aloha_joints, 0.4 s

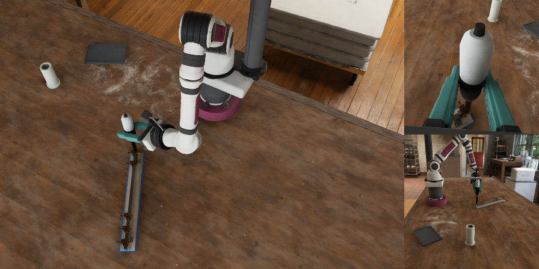R joints -15 39 123 -88 81 -41, 308 -129 893, -3 -88 -47, -100 3 0, 30. Camera 763 382 1848, -48 -27 -84, -49 87 -1
[-0.265, 0.678, 2.151, -1.537, 1.410, -0.724, 0.37]

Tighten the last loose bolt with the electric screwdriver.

[-0.271, 0.670, 2.174, -1.556, 1.395, -0.707, 0.00]
